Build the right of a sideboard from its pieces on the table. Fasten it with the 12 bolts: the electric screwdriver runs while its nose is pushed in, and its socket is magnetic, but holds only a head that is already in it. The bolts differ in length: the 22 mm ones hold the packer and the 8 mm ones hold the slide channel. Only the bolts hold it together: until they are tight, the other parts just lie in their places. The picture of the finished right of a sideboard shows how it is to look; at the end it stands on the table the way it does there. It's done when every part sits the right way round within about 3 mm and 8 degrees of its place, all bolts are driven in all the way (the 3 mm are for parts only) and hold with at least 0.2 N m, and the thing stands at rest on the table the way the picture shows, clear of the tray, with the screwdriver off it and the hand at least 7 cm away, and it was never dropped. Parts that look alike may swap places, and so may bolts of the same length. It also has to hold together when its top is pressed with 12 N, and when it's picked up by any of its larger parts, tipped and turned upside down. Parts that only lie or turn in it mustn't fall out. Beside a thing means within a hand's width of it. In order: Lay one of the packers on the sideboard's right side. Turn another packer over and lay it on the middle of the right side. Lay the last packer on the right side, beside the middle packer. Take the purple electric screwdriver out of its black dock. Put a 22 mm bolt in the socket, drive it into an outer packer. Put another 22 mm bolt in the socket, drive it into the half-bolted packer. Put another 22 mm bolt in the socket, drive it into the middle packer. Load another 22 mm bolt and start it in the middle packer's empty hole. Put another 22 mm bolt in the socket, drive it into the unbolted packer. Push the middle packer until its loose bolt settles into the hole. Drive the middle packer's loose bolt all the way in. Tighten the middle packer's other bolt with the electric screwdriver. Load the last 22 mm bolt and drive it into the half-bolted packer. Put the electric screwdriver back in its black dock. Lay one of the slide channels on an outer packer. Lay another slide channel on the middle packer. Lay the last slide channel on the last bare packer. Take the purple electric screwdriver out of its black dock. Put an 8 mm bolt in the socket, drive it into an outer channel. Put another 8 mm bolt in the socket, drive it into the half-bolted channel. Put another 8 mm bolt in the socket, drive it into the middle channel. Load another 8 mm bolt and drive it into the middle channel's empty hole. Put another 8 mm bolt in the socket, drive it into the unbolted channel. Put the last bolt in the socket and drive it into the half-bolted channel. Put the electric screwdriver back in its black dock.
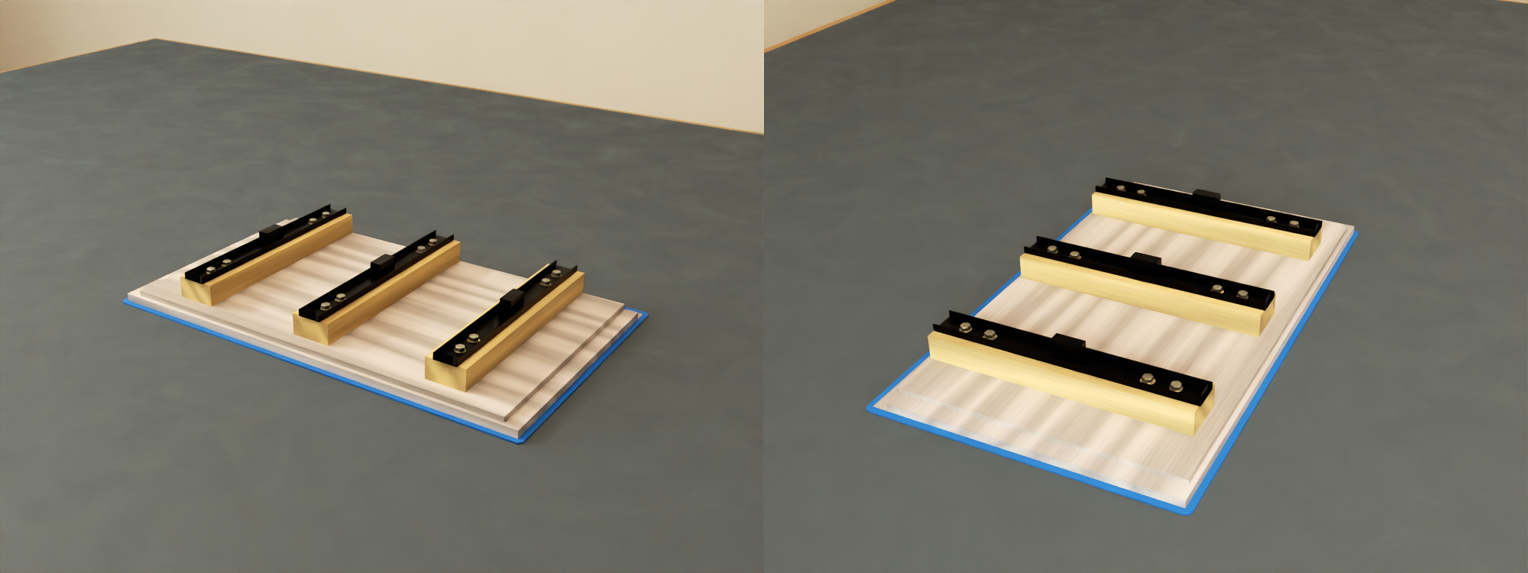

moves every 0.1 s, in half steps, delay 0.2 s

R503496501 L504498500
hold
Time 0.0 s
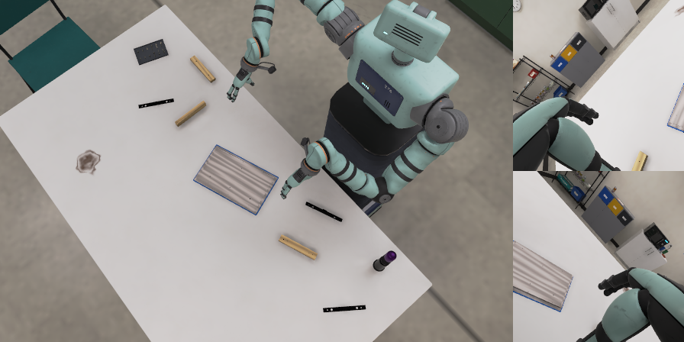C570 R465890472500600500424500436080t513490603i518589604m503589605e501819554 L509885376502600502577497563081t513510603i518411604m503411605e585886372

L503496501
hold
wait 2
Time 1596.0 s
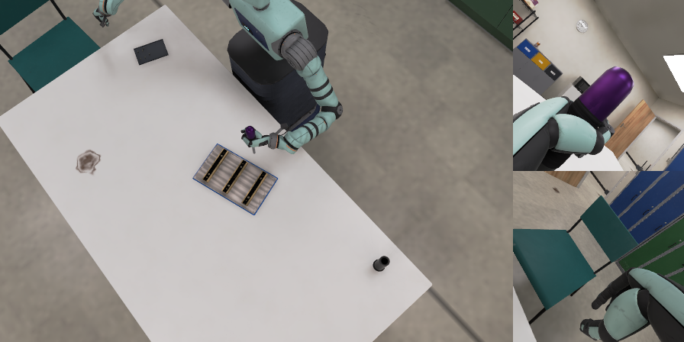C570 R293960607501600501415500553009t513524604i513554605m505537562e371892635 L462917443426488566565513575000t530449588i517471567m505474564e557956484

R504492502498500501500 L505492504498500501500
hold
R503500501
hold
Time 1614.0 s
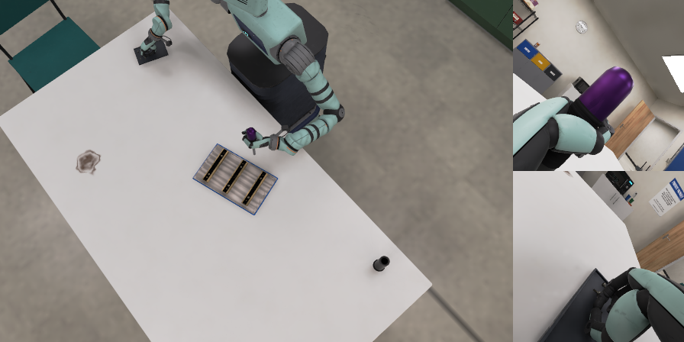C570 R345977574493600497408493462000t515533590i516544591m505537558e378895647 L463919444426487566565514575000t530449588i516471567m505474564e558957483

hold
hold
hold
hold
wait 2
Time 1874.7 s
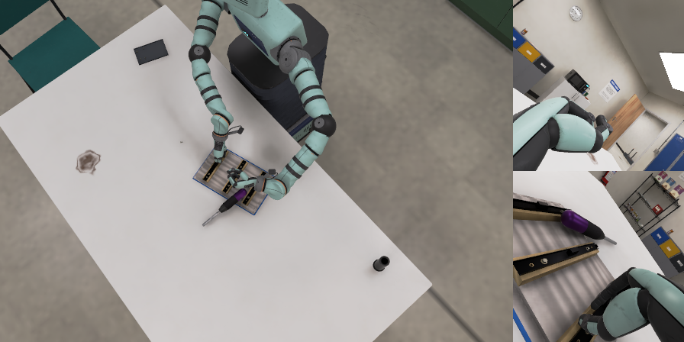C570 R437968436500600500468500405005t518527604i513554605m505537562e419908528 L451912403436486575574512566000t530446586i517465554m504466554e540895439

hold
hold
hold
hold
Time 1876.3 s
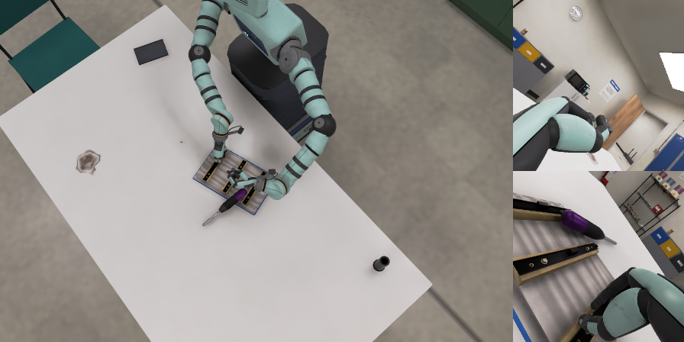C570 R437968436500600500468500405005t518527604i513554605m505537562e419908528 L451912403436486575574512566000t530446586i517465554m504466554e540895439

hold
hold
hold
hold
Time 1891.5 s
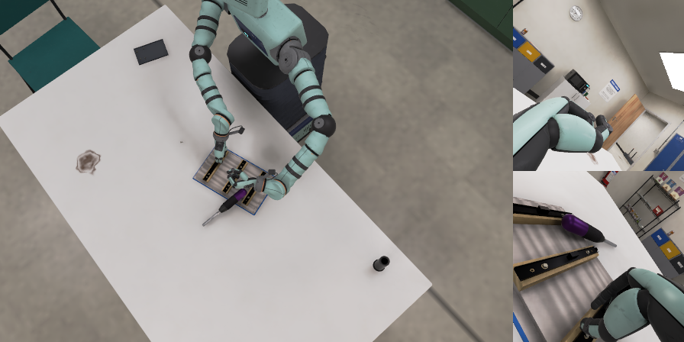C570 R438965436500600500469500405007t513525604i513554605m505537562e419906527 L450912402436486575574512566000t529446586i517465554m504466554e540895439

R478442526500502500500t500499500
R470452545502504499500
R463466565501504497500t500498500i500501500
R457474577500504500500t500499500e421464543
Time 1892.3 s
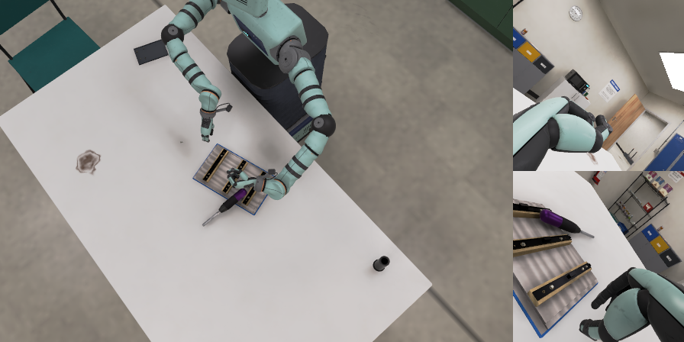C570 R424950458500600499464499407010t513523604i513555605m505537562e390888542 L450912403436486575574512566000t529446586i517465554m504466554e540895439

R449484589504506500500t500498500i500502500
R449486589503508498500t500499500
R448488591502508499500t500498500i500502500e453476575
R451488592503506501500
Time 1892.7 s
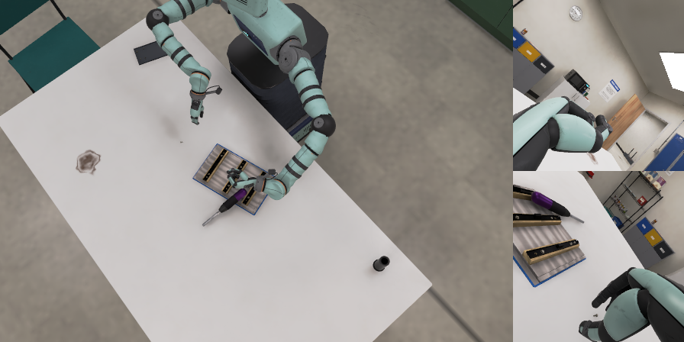C570 R413947475500600499460499408012t513522604i513557605m505537562e379885553 L450912403436486575574512566000t529446586i517465554m504466554e540895439

R451486592503506501500t500498500i500502500
R453484591503506501500
R452484589502506499500t500498500
R449486589502506499500
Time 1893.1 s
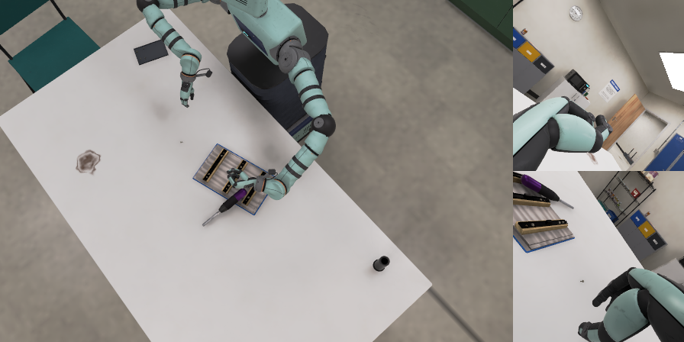C570 R402945495500600499456499410015t512520604i513559605m505537562e369880572 L450912403436486575574512566000t529446586i517465554m504466554e540895439

R451488580503506501500i499501500
R465490564503506501500i500501500
R478494542i500501500
R490496519
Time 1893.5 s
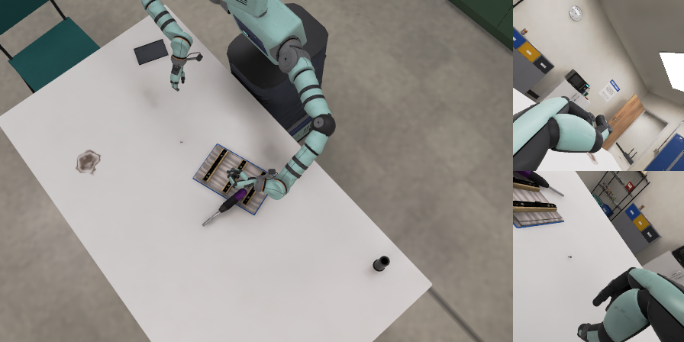C570 R391942515500600500451500413017t512518604i513560605m505537562e365877597 L450912403436486575574512566000t529446586i517465554m504466554e540895439

R497498506500500500500
R499498503
hold
hold
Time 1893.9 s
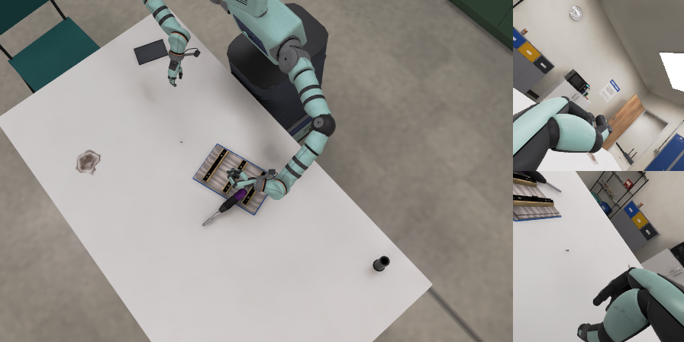C570 R390942517500600500451500413017t512518604i513561605m505537562e365877600 L450912403436486575574512566000t529446586i517465554m504466554e540895439

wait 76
L502490503
L502456503
L501420502
L500406504
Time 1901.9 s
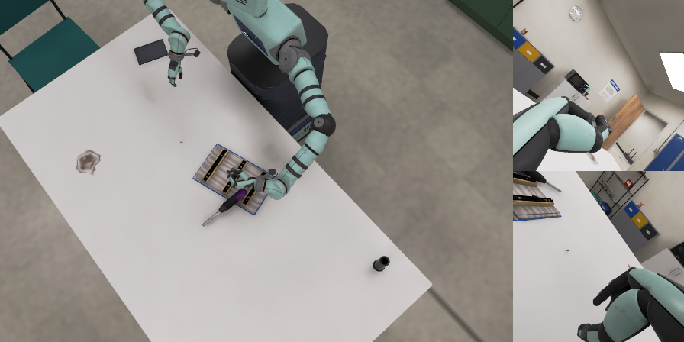C570 R390942517500600500451500413017t512518604i513561605m505537562e365877600 L451908403436486575575512566000t529446586i517465554m504466554e541893440

L501410506
L503444505
L502480503
hold
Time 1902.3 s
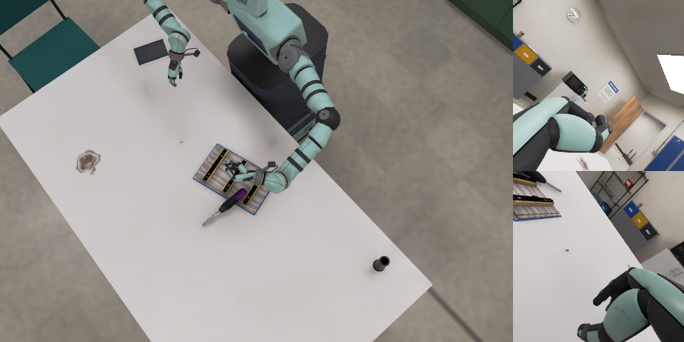C570 R390942517500600500451500413017t512518604i513561605m505537562e365877600 L451892403436487575575512566000t529446586i517465554m504466554e544886442

hold
hold
hold
B500503500
B500510500
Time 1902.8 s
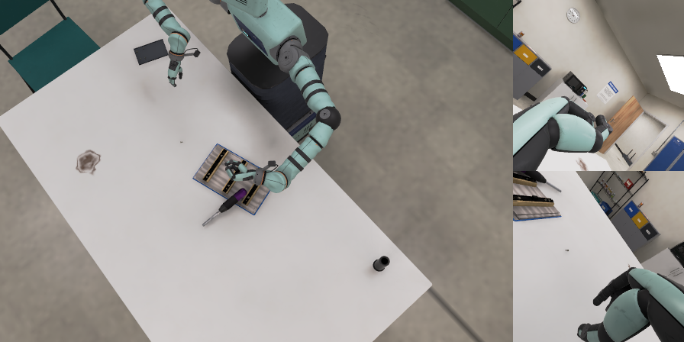C570 R390942517500600500451500413017t512518604i513561605m505537562e365877600 L451892403436486575575512566000t529446586i517465554m504466554e544886442

B500518500
B500525500
B500532500
B500539500
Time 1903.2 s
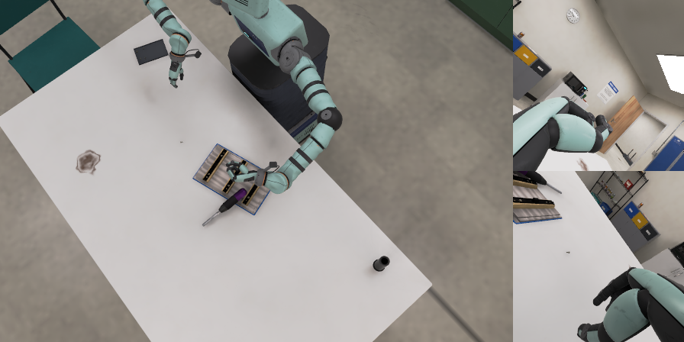C570 R393942513500600500451500413017t512518604i513561605m505537562e369877594 L454891399436487575575512566000t529446586i517465554m504466554e548886436

B500546500
B500551500
B500555500
B499560500
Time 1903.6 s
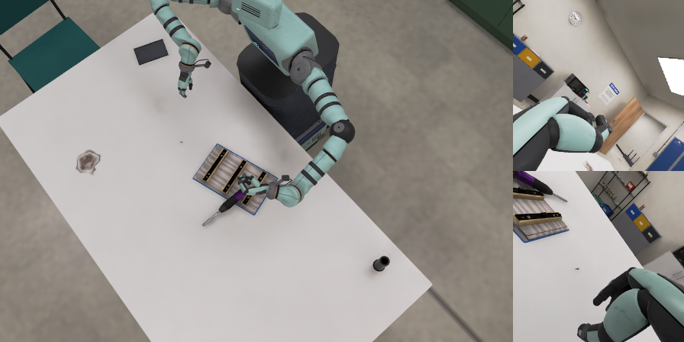C570 R404942501500600500451500413017t512518604i513561605m505537562e378877584 L464892387436487575575512566000t529446586i517465554m504466554e558886425

B499564500
B500567500
B500568500
L500498500 B500569500
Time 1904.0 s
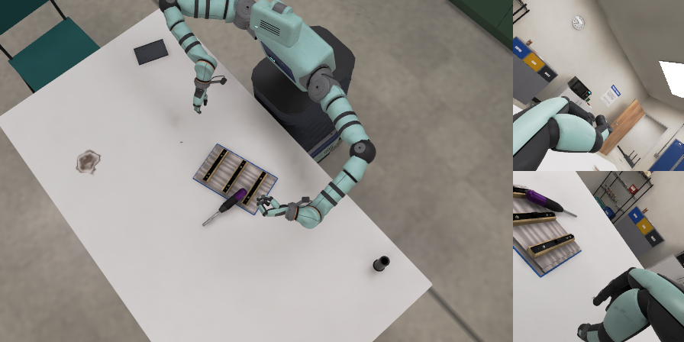C570 R424942478500600500451500413017t512518604i513561605m505537562e401877558 L484892364436486575575512566000t529446586i517465554m504466554e580886400

B500569500
B500569500
B500567500
B500565500
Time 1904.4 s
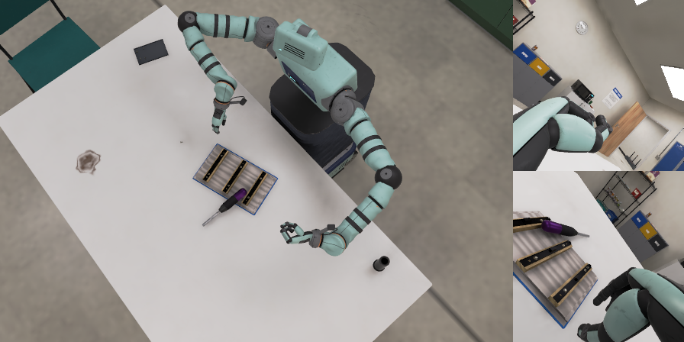C570 R444942454500600500451500413017t512518604i513561605m505537562e421877534 L504892340436486575575512566000t529446586i517465554m504466554e600886376

B499562500
B499557499
B500552500
B500547500
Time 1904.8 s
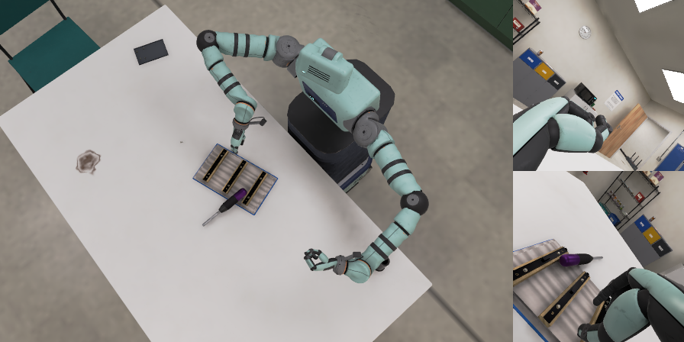C570 R462942432500600500451500413017t512518604i513561605m505537562e439877514 L523892318436486576575512566000t529446586i517465554m504466554e618886355

B500542500
B500535500
B500528500
B500520500
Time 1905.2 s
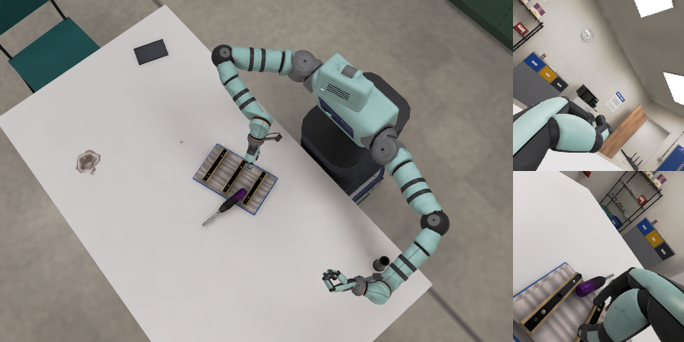C570 R475942417500600500451500413017t512518604i513561605m505537562e451877499 L536892303436486576575512565000t529446586i517465554m504466554e630886341

B500512500
B500506500
hold
hold
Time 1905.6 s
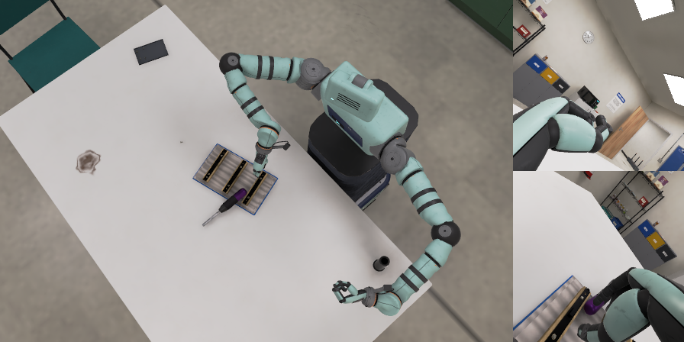C570 R481942411500600500451500413017t512518604i513561605m505537562e455877495 L541892297436486576575512565000t529446586i517465554m504466554e634886336

hold
hold
hold
hold
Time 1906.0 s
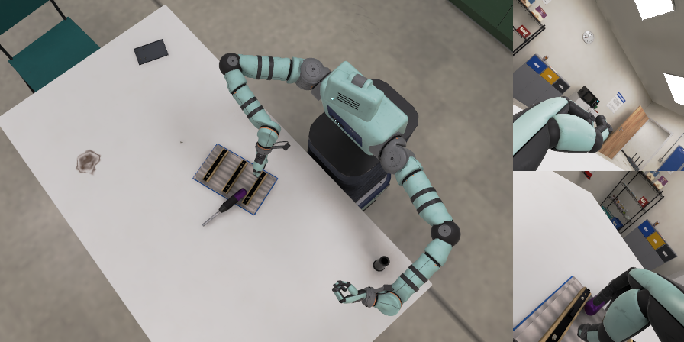C570 R480942411500600500451500413017t512518604i513561605m505537562e455877494 L541892297436486576575512565000t529446586i517465554m504466554e634886336

hold
hold
hold
hold
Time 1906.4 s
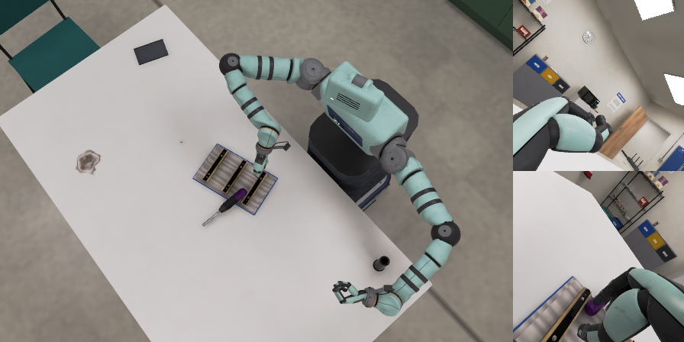C570 R481942411500600500451500413017t512518604i513561605m505537562e455877494 L541892297436486576575512565000t529446586i517465554m504466554e634886336

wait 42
R500498500499500498500t500498500i500501500
R490498487495500491500
R478500469489498481500i500502500
R462502448482496469500t501497500i500503500
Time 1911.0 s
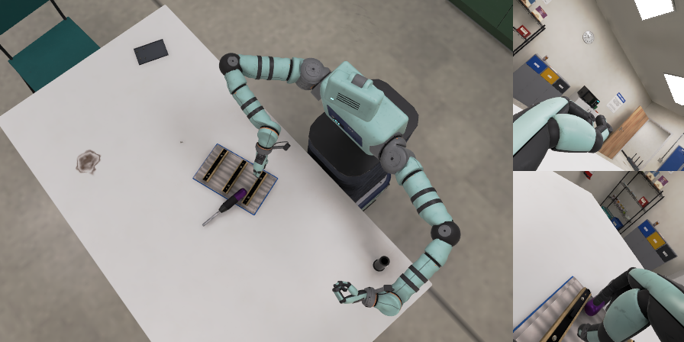C570 R480942410501600500451500413018t512518604i513561605m505537562e455878494 L541892297436486576575512565000t529446586i517465554m504466554e634886336

R449502430475496459500i500502500
R442502422472496454500t500496500i500504500
R442502422472496454500t500498500i500502500
R444502430470494459500t500495500i500504500
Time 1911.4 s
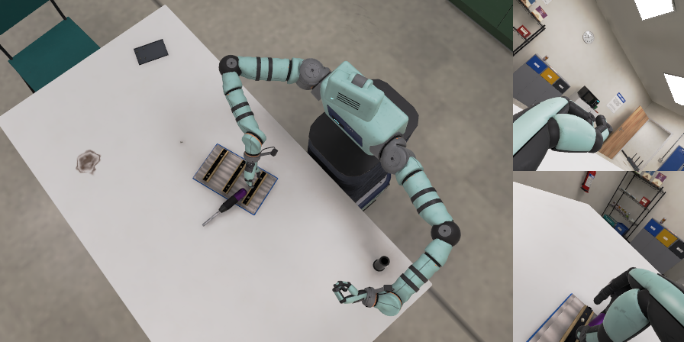C570 R472943397527595487453501412022t513515604i513564605m505536562e454886494 L541892297436486576575512566000t529446586i517465554m504466554e634886336

R450502441472492467500t500498500i500501500
R458502459476484482500t500496500i500504500
R470504480478476494500t500499500i500502500
R478506498480472505500t500497500i500503500
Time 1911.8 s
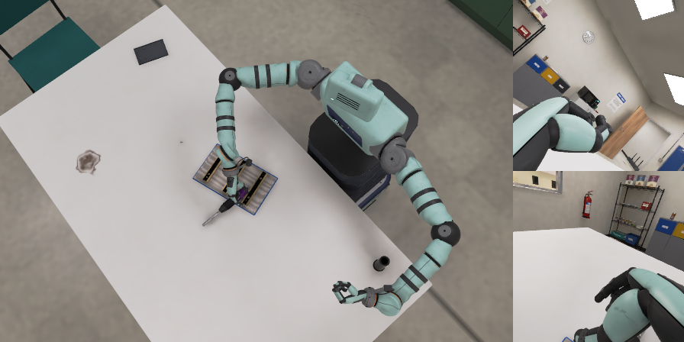C570 R461943381554580473459497409028t513511604i513567605m505537562e453901487 L541892297436486576575512566000t529446586i517465554m504466554e634886336

R485506511482468513500
R489504518485466518500
R490504524486464524500i500501500
R494504531484462529500
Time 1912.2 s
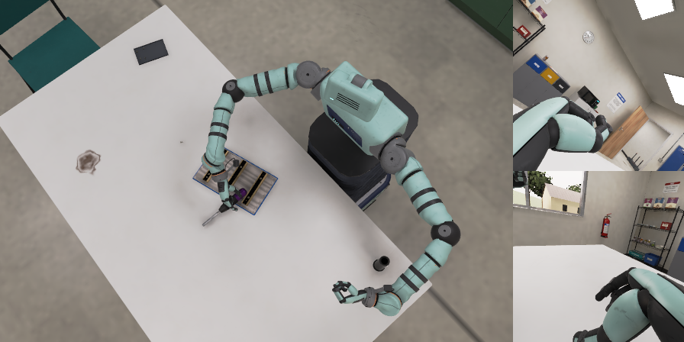C570 R457945381556579475482482403032t513509604i513570605m505537562e455913485 L541892297436486576575512565000t529446586i517465554m504466554e634886336

R498502538485460534500
R499502542486460536500
R499502542487458537500
R498504540487458537500e498496508
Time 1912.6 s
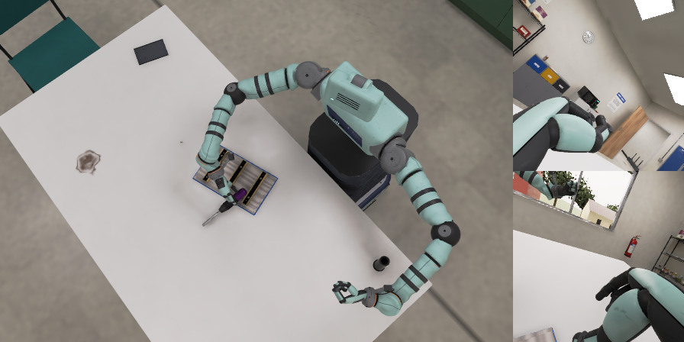C570 R455947388542589480517471406032t513508604i513570605m505537562e456916487 L541892297436486576575512565000t529446586i517465554m504466554e634886336

R499502539487460535500
R499500535489466529500
R499500526492476523500
R500500516498486513500
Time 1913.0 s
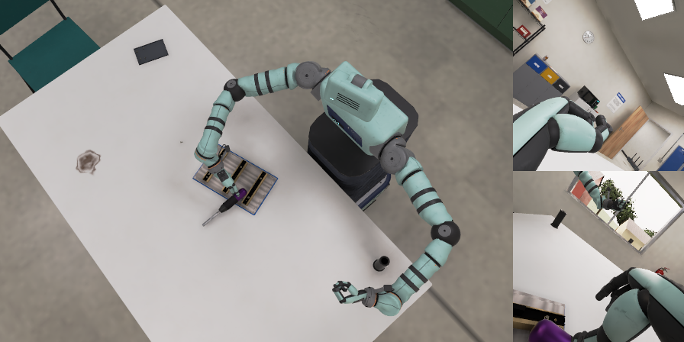C570 R454948397522596480553471420033t513508604i513570605m505537562e455915491 L541892297436486576575512565000t529446586i517465554m504466554e634886336

hold
hold
hold
hold
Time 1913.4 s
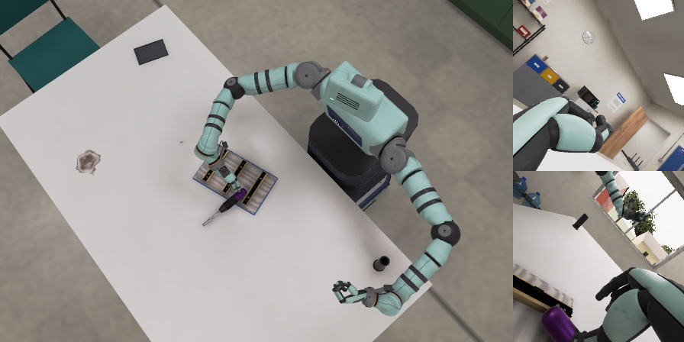C570 R453949399516597480562474426033t513508604i513570605m505537562e455915491 L541892297436486576575512565000t529446586i517465554m504466554e634886336

hold
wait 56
R503508501497500499500t500499500i500501500
R510544497496502498500
R515570494495504496500i500500499
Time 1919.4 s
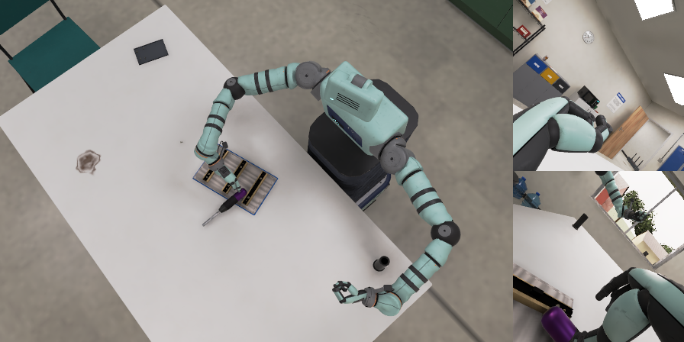C570 R453950399517596480562474426033t513508604i513571605m505537562e455916491 L541892297436486576575512565000t529446586i517465554m504466554e634886336

R517566493i500499500
R513550495t500502500
R511538496498500501500
R509528495t500501500i500499500
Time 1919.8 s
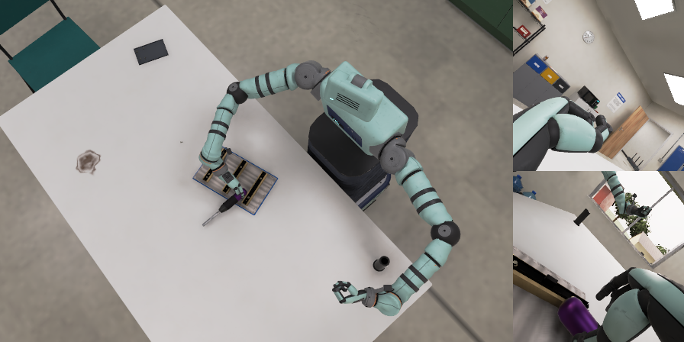C570 R456964397518596478560471425033t513508604i513570605m505536562e458925490 L541892297436486576575512565000t529446586i517465554m504466554e634886336

hold
R501500502
Rt500501500i500499500
Rt500505500i500495500
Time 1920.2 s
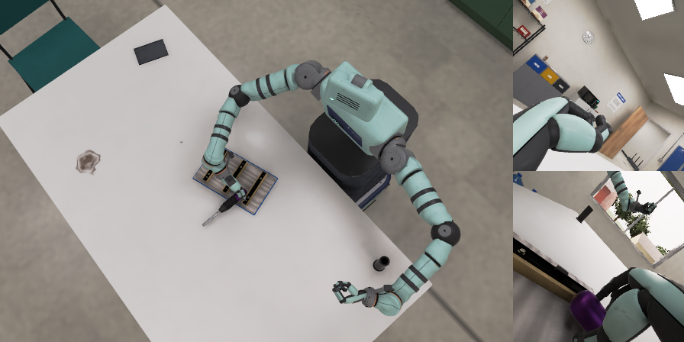C570 R457968396518596477560471425031t513509604i513570605m505537562e459927490 L541892297436486576575512565000t529446586i517465554m504466554e634886336

hold
Rt500505500i500495500
Rt500504500i500495500
Rt500504500i500495500
Rt500504500i500495500
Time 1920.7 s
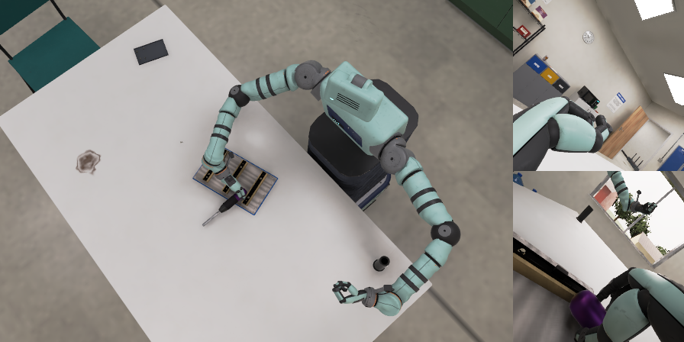C570 R457968396518596477560471425023t513514604i513564605m505536562e459927489 L541892297436486576575512565000t529446586i517465554m504466554e634886336

Rt500504500i500498500
Ri500496499
Rt500510498i501489498m500500498
Rt501517496i502482495m500500497
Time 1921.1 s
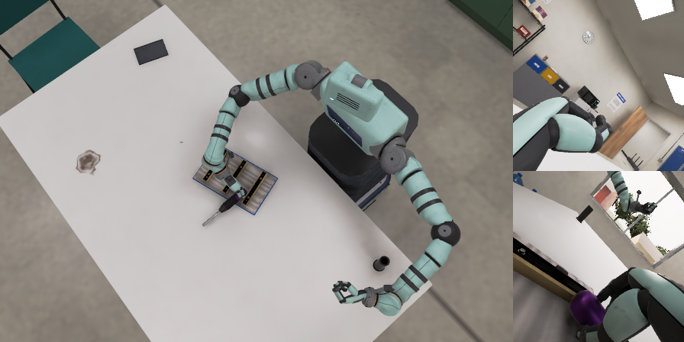C570 R457968396518596477560471425020t513516605i513561606m505536562e459927489 L541892297436486576575512565000t529446586i517465554m504466554e634886336

Rt501518495i502481495
Rt501519495i502480494m500500497
hold
Rm500500497
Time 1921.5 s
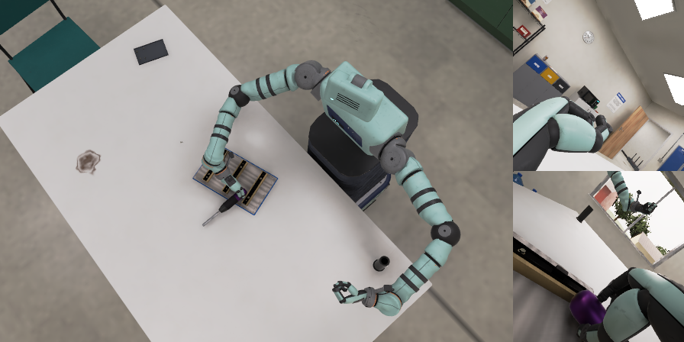C570 R457968396518596477560471425017t513518604i512560605m505536559e459927490 L541892297436486576575512565000t529446586i517465554m504466554e634886336

hold
Rm500500497
R501494502
R499490503503500501500m500500498
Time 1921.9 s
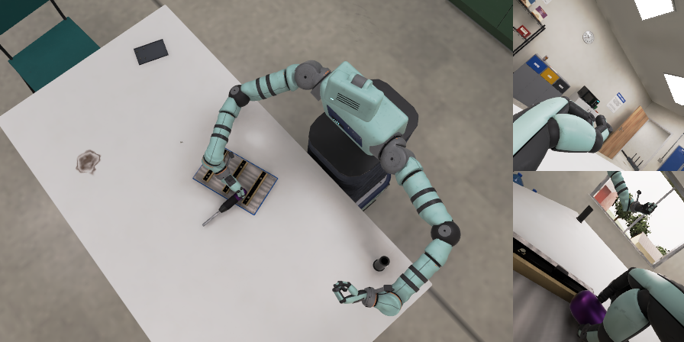C570 R457968396518596477560471425018t513518604i512560605m505537556e459927490 L541892297436486576575512565000t529446586i517465554m504466554e634886336

R498482501504500502500m500501498
R500474500505500504500
R500468500506500506500
R496466498507500505500
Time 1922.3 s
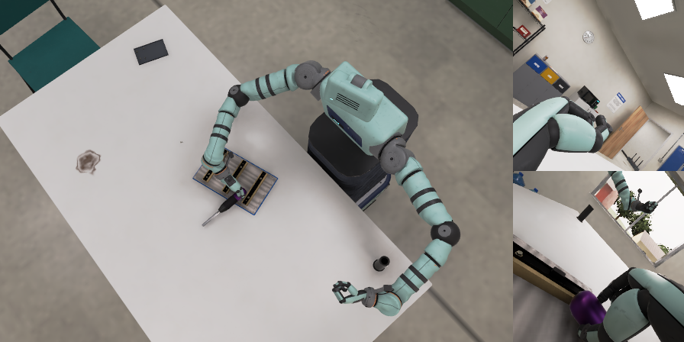C570 R457965396516597480560474425018t513518604i512559605m505537553e458925489 L541892297436486576575512565000t529446586i517465554m504466554e634886336

R493464495508500507500e491466480
R488460491508500507500
R484454488508500507500
R482450485509500508500
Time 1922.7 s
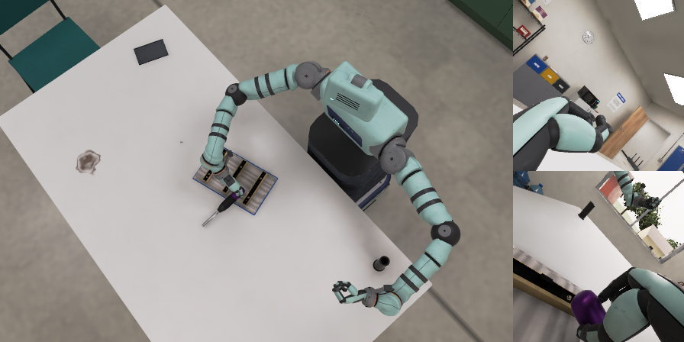C570 R455958394512598486562482423018t513518604i512559605m505538553e456918486 L541892297436486576575512565000t529446586i517465554m504466554e634886336

R482450485509500508500
R482450485508500507500
R482452485508500507500
R483454487507500508500
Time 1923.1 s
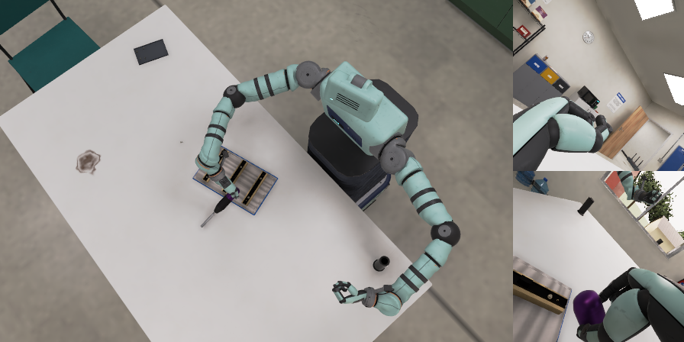C570 R450948391506600493562491422018t513518604i512559605m505538553e456909478 L541892297436486576575512565000t529446586i517465554m504466554e634886336

R481454488507500508500
R480458486506502506500
R482460485503502505500
R483462487502500503500
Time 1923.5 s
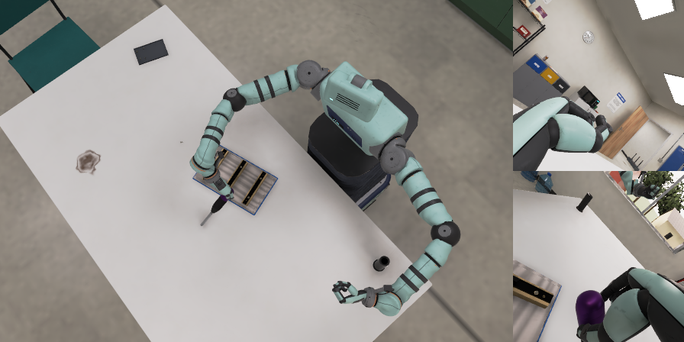C570 R446939387502600499562498422018t513518604i512559605m505538553e457902470 L541892297436486576575512565000t529446586i517465554m504466554e634886336

R483466487t500519495
R484468488
R486468492499500503500
R490468494
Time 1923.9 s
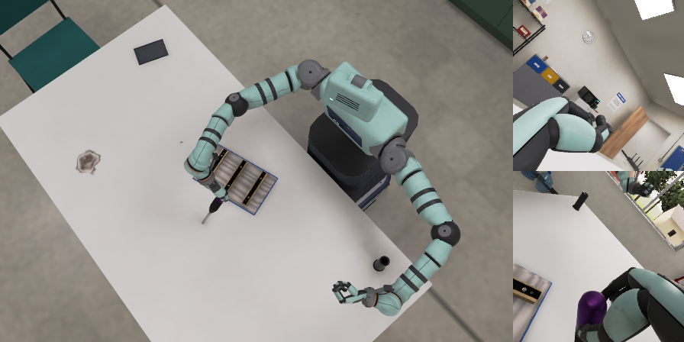C570 R442933383501600500563500422018t513518604i512559605m505538553e460898463 L541892297436486576575512565000t529446586i517465554m504466554e634886336

R494468497
R495468498
R498468501
R501470502
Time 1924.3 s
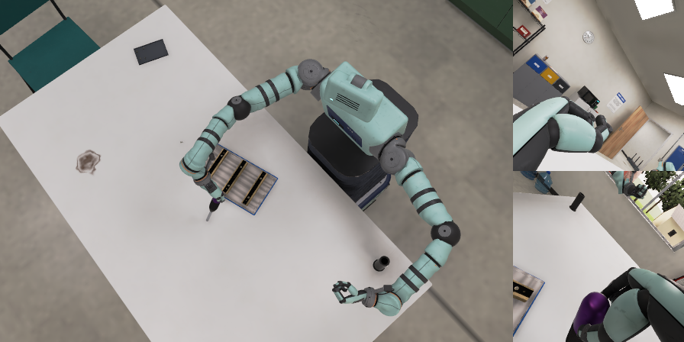C570 R439927381500600500563500422018t512518604i512559605m505538553e462893458 L541892297436486576575512565000t529446586i517465554m504466554e634886336

R500470504
R502470503
R502470503
R502470503
